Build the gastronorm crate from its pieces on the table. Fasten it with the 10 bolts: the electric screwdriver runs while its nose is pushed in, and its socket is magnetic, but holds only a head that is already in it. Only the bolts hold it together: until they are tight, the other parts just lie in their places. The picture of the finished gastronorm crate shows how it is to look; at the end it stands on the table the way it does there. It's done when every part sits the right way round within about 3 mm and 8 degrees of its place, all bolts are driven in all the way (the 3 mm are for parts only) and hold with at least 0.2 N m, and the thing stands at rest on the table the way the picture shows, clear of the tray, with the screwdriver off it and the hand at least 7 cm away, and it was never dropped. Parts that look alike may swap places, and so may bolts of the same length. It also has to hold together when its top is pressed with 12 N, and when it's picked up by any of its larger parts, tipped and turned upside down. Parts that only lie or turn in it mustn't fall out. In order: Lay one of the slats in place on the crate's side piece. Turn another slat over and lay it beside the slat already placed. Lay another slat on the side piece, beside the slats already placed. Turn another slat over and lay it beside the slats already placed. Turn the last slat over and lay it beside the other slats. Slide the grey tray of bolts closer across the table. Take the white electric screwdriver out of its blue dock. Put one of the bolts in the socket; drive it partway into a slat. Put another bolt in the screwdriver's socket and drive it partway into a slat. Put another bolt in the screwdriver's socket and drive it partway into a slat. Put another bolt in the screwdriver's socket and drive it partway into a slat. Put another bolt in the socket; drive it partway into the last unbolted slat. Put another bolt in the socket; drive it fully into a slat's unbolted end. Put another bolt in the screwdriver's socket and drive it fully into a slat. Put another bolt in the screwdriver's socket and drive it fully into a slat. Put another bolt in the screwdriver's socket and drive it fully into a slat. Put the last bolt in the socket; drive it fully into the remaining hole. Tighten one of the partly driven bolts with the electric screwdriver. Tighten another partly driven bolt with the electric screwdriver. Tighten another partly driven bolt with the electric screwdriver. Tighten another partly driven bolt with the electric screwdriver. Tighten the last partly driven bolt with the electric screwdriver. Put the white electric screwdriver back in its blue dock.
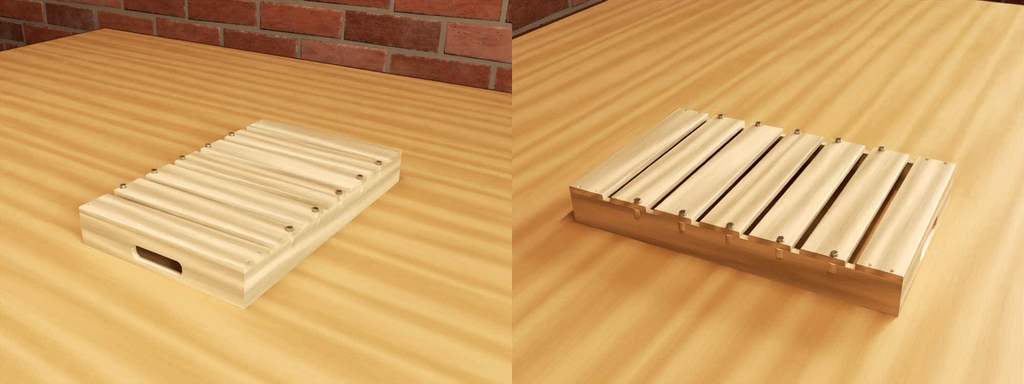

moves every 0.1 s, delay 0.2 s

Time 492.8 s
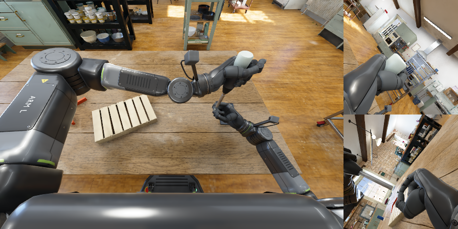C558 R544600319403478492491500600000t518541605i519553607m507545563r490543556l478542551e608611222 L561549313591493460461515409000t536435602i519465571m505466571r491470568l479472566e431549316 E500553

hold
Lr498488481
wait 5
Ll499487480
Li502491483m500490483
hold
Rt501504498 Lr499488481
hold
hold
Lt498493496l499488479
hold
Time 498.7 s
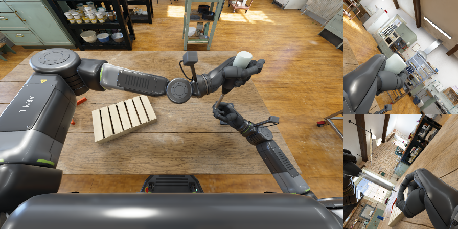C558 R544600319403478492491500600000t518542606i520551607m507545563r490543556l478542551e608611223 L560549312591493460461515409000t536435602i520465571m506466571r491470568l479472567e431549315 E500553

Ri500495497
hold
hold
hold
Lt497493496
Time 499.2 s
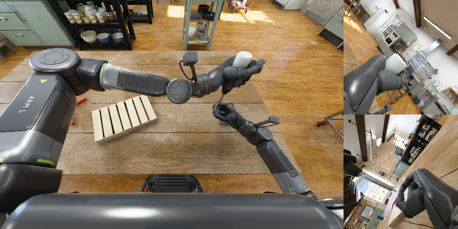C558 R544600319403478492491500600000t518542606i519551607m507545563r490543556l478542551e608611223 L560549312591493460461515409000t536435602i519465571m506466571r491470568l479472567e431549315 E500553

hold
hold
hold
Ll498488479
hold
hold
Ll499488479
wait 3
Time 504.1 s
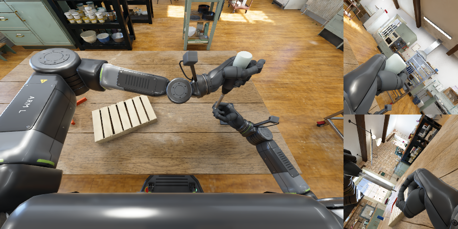C558 R544600319403478492491500600000t518542606i519551607m507545563r490543556l478542551e608611223 L560549312591493460461515409000t536435602i520465571m506466571r491470568l479472567e431549315 E500553

hold
hold
Ll499488478
Lt497492494m499490483
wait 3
Lt498493496
Ll500487479
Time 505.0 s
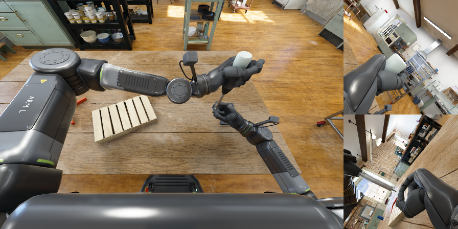C558 R544600319403478492491500600000t518542606i519551607m507545563r490543556l478542551e608611223 L560549312591493460461515409000t536434601i520465571m505466571r491470568l479472566e431549315 E500553

Lm500490483
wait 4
Ll499488479
hold
hold
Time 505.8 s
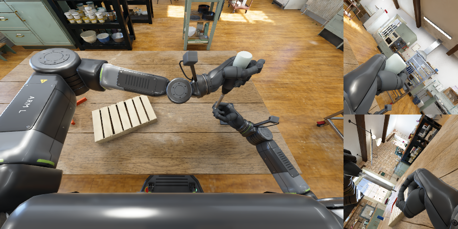C558 R544600319403478492491500600000t518542606i519551607m507545563r490543556l478542551e608611223 L560549312591493460461515409000t536435602i520465571m505466571r491470568l479472566e431549315 E500553

hold
Ll499488479
Lt498493496
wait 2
R499499500500500499500 L497499500r498488481
R501500501499500498500 L492500502500501499500
R502502502498500495500t501505497i501496498 L483501504499501497500
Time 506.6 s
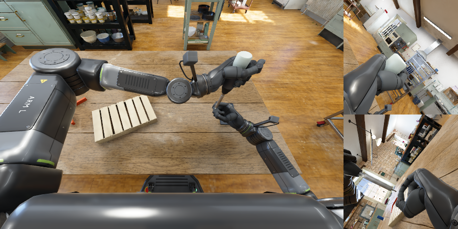C558 R544600319403478492491500600000t518542606i519551607m507545563r490543556l478542551e608611223 L560549312591493460461515409000t536435602i520465571m505466571r491470568l479472566e430549315 E500553

R505504503496500491500t501506496i501495497 L471502508497502495500
R507505505494501487500 L460503511497503493500
R509507506493501484500t500503498i500498499m500499504r500498502l500499501 L452505514496502492500t497493496
R510508506493501483500t500499499i500502500r500499504l501499503 L450508515495500492500
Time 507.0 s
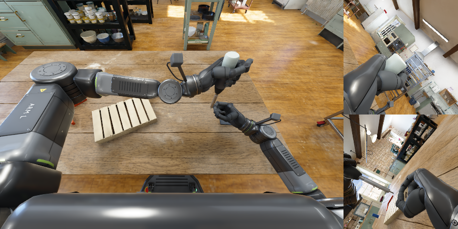C558 R546602320401489493492507599000t518542606i519551607m507545563r490543556l478542551e615605224 L549550315589485458460515410000t536435602i520465571m505466571r491471568l479472566e420563312 E500553

R510507506494501484500t500496500i499505501m500500507r500498509l501498507 L453508514494498492500
R511507506494501485500t500499500i500502501m500500505 L457509512494496493500r499488481
R512507506494502485500t500496501i499504501r500499505 L456510511495494495500
R515507508494502483500t500499500i500501500m500500502r500500502l500500502 L453513513495493496500
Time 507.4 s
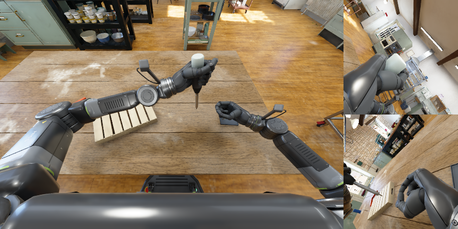C558 R550606323401510494496517598000t518539606i519555608m507544569r490541564l479539557e626591229 L530553321588472462464511407000t536435602i520465571m505466571r491471568l479472566e408589296 E500553

R516507508494503482500t500497500i500503499m500500502l500500502 L450514515495493497500
R517506509495503482500t500499500i500501500r500500501 L451514518495494498500
R517506509495504482500t500497500i500502500m499500502 L452513519498495500500
R518506509495505482500t500499500m499500502 L452514521500497502500
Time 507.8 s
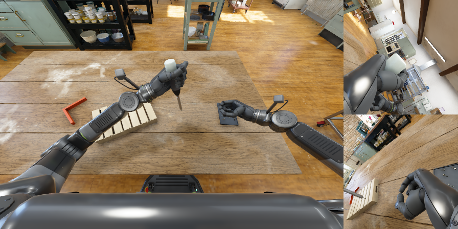C558 R557610327406533496505526597000t518537606i519557608m507544572r490541566l479539560e634573236 L511559329590466473473505404000t536435602i520465571m505466571r491471568l479472566e404608275 E500553

R519506508496505482500t500498500i500502500 L452513522501500503500
R520507508496506482500 L453512523503503504500l498488479e497502491
R520508508496507482500t500498500i499502500m500500501 L453510524505505505500
R520508509496507482500t500499500 L452508525506507506500
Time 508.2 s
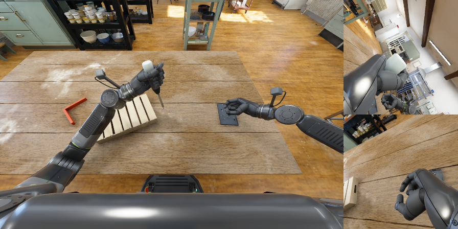C558 R566614330417556499518529594001t518536606i519559608m506544573r490541566l479539560e637563240 L492566338592471475475504403000t536435602i520465571m505466571r491471568l479472566e403613265 E500553

R518508508497508482500t500499500 L452507526507509507500
R517507507497508482500 L453507526508511507500m500490483l499487480
R515507506498508482500 L457507525508511507500
R513508505498509483500 L461509523508510507500t498493495
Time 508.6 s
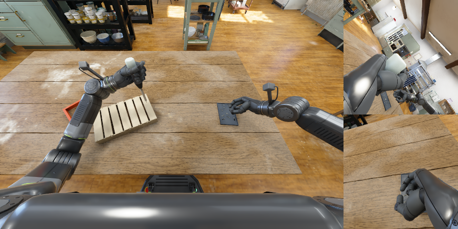C558 R574619334433575504535527590003t518534606i518560608m506544574r490541566l479539560e636565242 L472571348591482462463510408000t536435602i520465571m505466571r491471566l479472566e402608272 E500553

R510509504498509483500 L471511517506508506500r499486483
R509510503498509483500 L482512509504506504500
R508510502499509483500 L492512503503503502500r499486484
R506510501499510483500 L498509500
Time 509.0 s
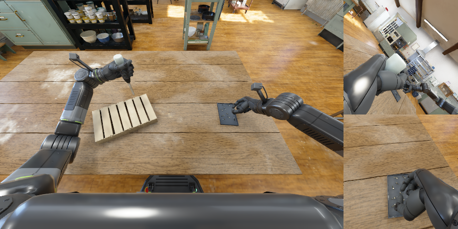C558 R580624336454588508552519583003t517534606i518560608m506544574r490541566l479539560e634572245 L460577355587491451452514413000t536434601i520465571m505466571r492471566l479472566e403601282 E500553

R504511500499510484500 L500506499501500501500l499487480
R502512501499509485500 L500504499
R501513500499507487500 L500502500
R501513500499506490500 L500500500r498486485
